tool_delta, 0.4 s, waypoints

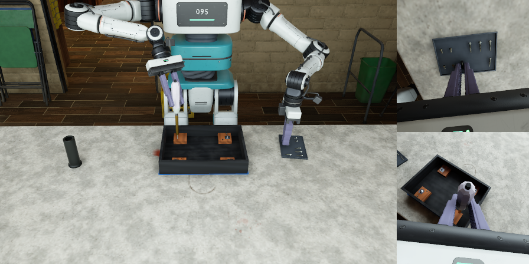R -79 588 1074, 30 77 -57, -89 0 -46, 28. L 342 760 1077, 0 100 0, -8 0 -100, 9. Base. Camera 781, 0 56 83, 100 0 0

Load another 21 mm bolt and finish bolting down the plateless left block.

R497500504500500500472 L500500507500500499501 B500500500
